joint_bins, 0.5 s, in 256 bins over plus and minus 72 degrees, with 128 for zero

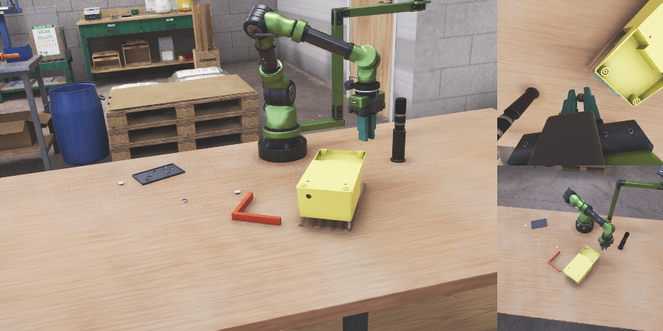R joints 38 36 85 116 -62 77 23, 306 167 141, 1 1 -100, 34 -94 -1, 16. Camera 1510 -410 604, -91 17 -38, 21 97 -7

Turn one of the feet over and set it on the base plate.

164 134 152 135 120 142 57 36
